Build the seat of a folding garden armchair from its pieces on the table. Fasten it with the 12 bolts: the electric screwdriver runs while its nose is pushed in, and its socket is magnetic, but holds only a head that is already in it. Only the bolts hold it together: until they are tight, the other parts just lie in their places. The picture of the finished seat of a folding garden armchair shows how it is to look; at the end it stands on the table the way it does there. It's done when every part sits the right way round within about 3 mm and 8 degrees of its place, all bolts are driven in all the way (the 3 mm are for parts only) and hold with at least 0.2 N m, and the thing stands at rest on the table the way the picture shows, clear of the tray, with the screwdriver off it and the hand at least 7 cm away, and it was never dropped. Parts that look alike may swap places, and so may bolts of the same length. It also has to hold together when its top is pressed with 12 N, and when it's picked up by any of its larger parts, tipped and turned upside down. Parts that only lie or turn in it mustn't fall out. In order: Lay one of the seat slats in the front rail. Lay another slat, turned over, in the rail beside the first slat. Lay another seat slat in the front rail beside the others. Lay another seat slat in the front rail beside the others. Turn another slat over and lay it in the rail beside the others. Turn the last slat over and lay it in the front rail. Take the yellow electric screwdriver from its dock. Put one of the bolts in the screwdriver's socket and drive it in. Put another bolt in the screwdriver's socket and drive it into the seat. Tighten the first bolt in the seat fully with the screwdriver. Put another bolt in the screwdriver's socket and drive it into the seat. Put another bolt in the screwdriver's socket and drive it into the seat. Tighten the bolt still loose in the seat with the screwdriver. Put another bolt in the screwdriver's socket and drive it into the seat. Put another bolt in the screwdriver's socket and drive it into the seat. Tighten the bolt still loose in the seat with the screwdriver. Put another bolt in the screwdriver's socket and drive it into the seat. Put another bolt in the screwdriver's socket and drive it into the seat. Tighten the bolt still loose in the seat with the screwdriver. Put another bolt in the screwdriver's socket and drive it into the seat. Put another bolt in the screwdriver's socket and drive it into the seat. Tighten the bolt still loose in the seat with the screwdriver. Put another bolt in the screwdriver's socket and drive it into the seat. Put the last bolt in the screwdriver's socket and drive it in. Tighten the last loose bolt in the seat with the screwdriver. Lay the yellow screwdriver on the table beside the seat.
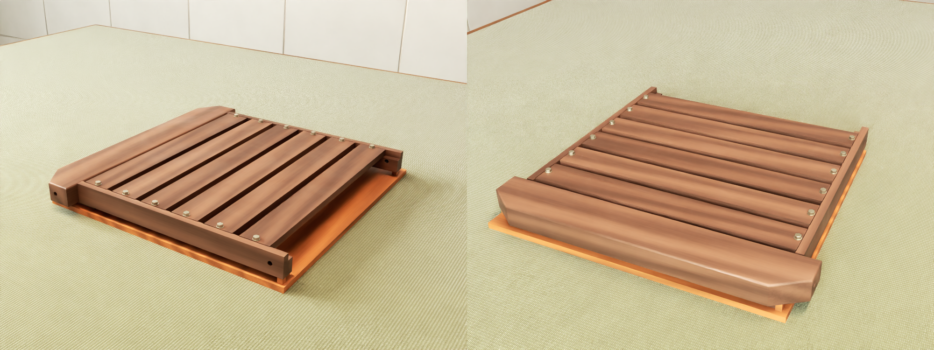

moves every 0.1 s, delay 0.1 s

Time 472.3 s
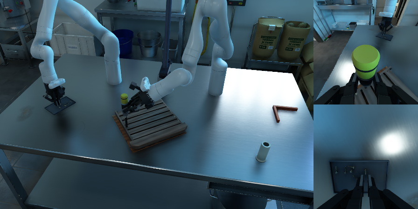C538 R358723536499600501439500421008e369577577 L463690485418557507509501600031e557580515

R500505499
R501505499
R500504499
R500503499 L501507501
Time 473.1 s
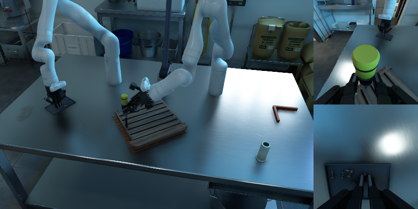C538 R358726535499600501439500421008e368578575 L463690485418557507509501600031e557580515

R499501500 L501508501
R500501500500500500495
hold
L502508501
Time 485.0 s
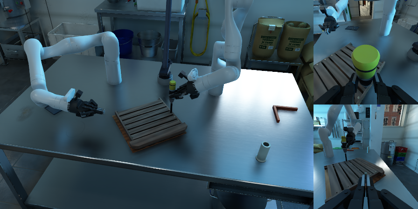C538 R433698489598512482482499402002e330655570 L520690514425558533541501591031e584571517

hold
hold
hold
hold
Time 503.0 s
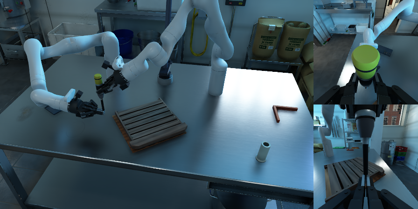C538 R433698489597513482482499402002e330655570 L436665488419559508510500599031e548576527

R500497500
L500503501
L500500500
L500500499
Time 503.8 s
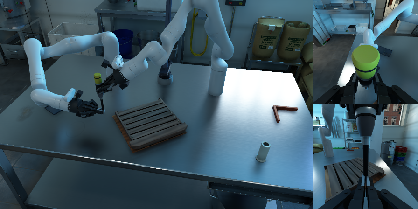C538 R433698489598513482482499402002e330655570 L435664488419559508510500599031e548575528

hold
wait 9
R500499500500500500505
hold
hold
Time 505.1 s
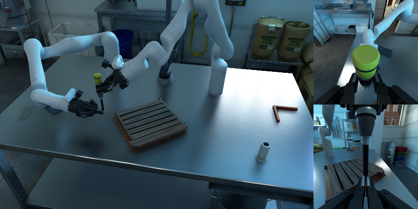C538 R433698489597513482482499402012e330655570 L436664488420559508510500599031e548575528

L499499500
hold
hold
L500497500
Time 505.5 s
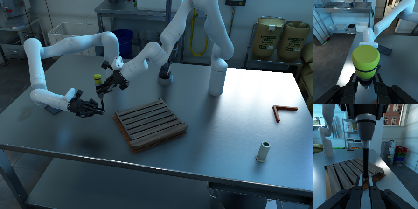C538 R433697489598513482482499402011e330655571 L435665488420559508510500599031e547576528

R500501500 L501495500
L501493500
L500490500
R499500500 L500488499
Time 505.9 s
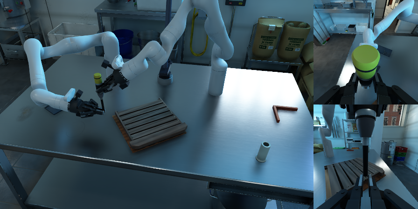C538 R433698489598513482482499402011e330655571 L436663488420559508510500599031e548575529

R496499501 L500486499
R492498501 L501486499
R488496501 L501486500
R485494503501500500500 L505488501
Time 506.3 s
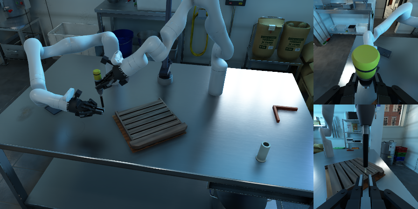C538 R431697489597513482482499402011e330654572 L436658488420559508510500599031e549573531

R479491504504501501500 L514496504500499501500
R476491506508501503500 L524509505
R476492508512501506500 L531523506500498500500
R478496512515502507500 L534529508
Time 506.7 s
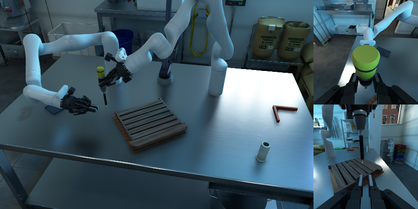C538 R422694491597517482481506402011e329645575 L443659490419559507509500600031e555570532

R479499513517504508500 L534533509500499500500
R482501515517504508500 L531534506500499500500
R484501514517504508500 L521532503500499500500e502505489
R484504514517505508500 L511529502
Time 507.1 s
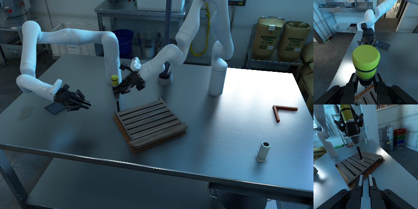C538 R414694497593532483473527407011e332627579 L456672492419558505507500600031e559570528

R485504513516506508500 L505524501
R486505513516506508500 L502518500
R486505513516507508500 L501511500
R488504513516507508500 L501506501
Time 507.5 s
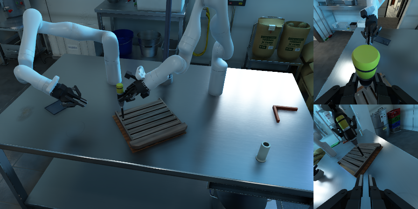C538 R407696502587547484461544419011e337613581 L458682493419559505507500600031e557574523

R487503514515508509500 L501502500500499500500
R487503514515508509500
R488504515514509509500
R489505513514509509500
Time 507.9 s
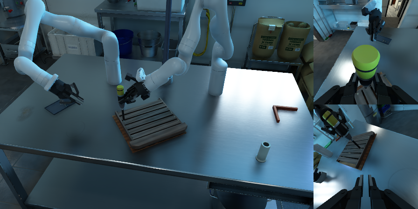C538 R402697508579560486446555436011e345600583 L458683493419559505506500600031e557574523

R489505514514510509500
R488504513513511509500
R487505514513511509500
R488505514513511509500
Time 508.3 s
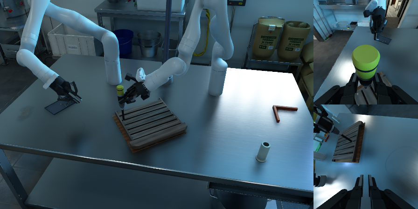C538 R397699514568572487431558457011e354588583 L458683493419559505506500600031e557574523

R489505514512512509500
R489504514511512509500
R488504514511512509500
R488504513511513509500 L500499500
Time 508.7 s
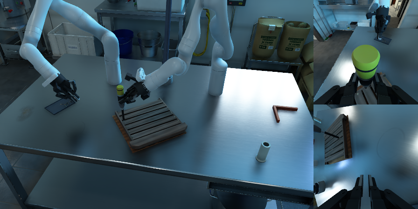C538 R392702520556582490418554480011e363580582 L458683493419559505506500600031e557574523

R487504512510513510500
R487505513509514510500
R487504514509514510500
R487505515509514510500
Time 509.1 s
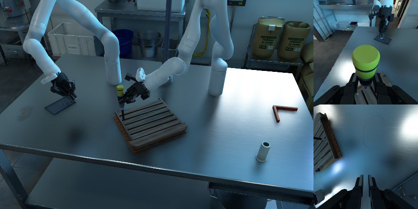C538 R386704525543590492410543505011e373573581 L458683493419559505506500600031e557574523

R487504515508514510500
R486504516507514510500
R485505515507515510500
R486506515506515510500
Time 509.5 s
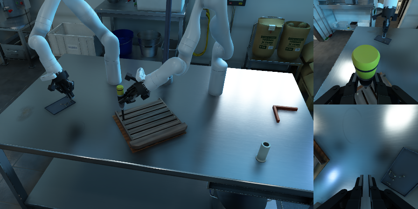C538 R380706532529596495409529529011e382568580 L458683493419559505506500600031e557574523

R486507515506515511500
R485507515505515511500
R486509515505515511500
R486512514504515511500
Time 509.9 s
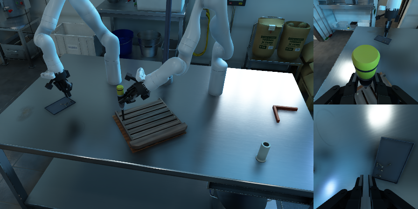C538 R374709538514599498415513551011e389565578 L458683493419559505506500600031e557574523

R490515510503513510500
R494516506502510508500
R497516503501506505500
R498516502
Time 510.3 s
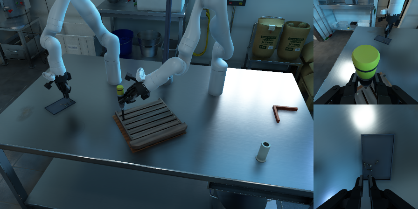C538 R370715542502600500424501565011e392566572 L458683493419559505506500600031e557574523

R500512502
R501507500
hold
R500501500
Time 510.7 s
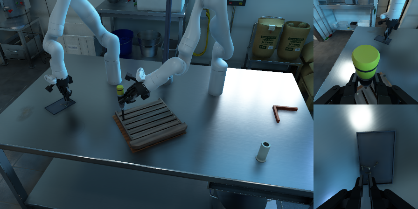C538 R370720542500600500425500566011e390568569 L458683493419559504506500600031e557574523

hold
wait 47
R500500499500500500495
R500503498500497500500 L500501501
R501505496500495500500 L500502501
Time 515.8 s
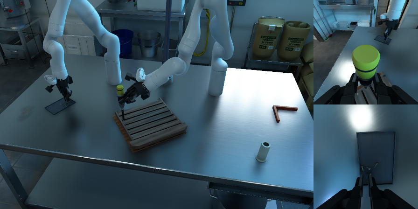C538 R370720542500600500424500565011e390568569 L458683493419559504506500600031e557574523

R501507495500496499500 L500503502
R500507494 L500503502
R500507496 L500503501
R501507497 L500503500
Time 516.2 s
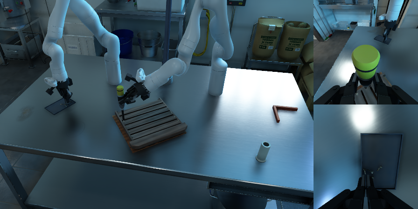C538 R370723540501600500421501562002e388570566 L458684494419559505506500600031e557575522

R501506499 L500502500
R501504500 L501502500
L500501501
R500501500 L499500501
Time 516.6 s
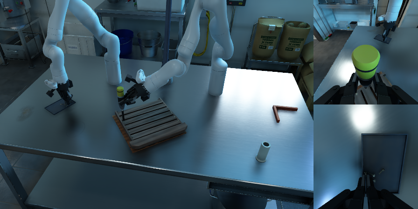C538 R370725539501600500421501562002e387571564 L458686494419559504506500600031e557575522

L498501501
L499501499
R499500499 L500502498
L502502498
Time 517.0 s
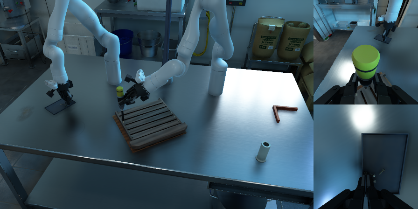C538 R370725539501600500421501562002e387572564 L457686494419559505506500600031e556575522

R498500498 L502502499
R498500498 L503502500
R498500497 L502503501
R499501497 L501503501
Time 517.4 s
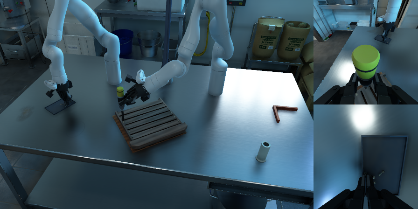C538 R369725539501600500421501562002e386572564 L458686494419558505506500600031e557575521

R498501496500503501500 L499504501
R497501496500506500500 L498504500
R497500496500510500500 L499503499
R497500496501513500500 L500503498
